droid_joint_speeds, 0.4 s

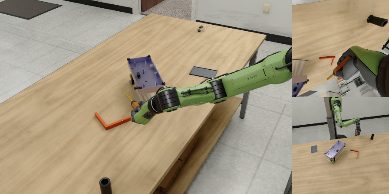R joints 19 49 96 -101 -61, 435 -599 200, -31 -92 -23, 62 -1 -78, 20, tips 15 31 124, 23 64 125, 6 67 125, -10 43 56. Torso joints 663. Base. Camera 1022 162 937, -52 -63 -58, -75 66 -4

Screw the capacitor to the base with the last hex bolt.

[-0.31, -0.11, -0.14, 0.52, 0.09, 0.95, 0.000, 0.000, 0.000, 0.000, 0.000, 0.000, 0.000, 0.000, 0.000, 0.000, 0.000, 0.000, 0.000, 0.000, 0.000, 0.000]
